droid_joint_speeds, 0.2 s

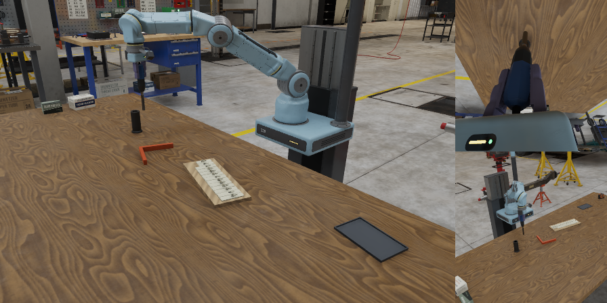R joints 17 52 -26 42 -14 109 0, 658 -288 267, 0 1 -100, 94 35 0, 28. Torso joints 456. Base. Camera 1271 1020 551, -58 -71 -40, -77 63 0

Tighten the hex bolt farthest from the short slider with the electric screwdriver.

[0.00, 0.00, 0.00, 0.00, 0.00, 0.00, 0.00, 1.00, 0.000, 0.000, 0.260, 0.00]
